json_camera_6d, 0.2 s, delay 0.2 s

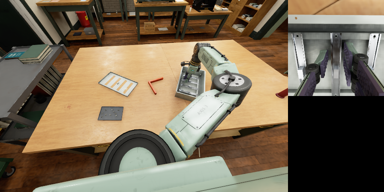R 342 -134 768, 0 59 81, 36 -75 55, 25. Base. Head -8 54. Camera 1331, 0 -59 -81
{"arm": {"position": [0.342, -0.134, 0.768], "rotation": [-0.932, -0.294, 0.214, 0.363, -0.755, 0.546], "gripper": 0.025}, "base": [0.000, 0.000, 0.000], "head": [-0.138, 0.942]}

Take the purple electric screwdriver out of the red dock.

{"arm": {"position": [0.343, -0.145, 0.753], "rotation": [-0.932, -0.294, 0.214, 0.363, -0.755, 0.546], "gripper": 0.026}, "base": [0.000, 0.000, 0.000], "head": [-0.138, 0.941]}
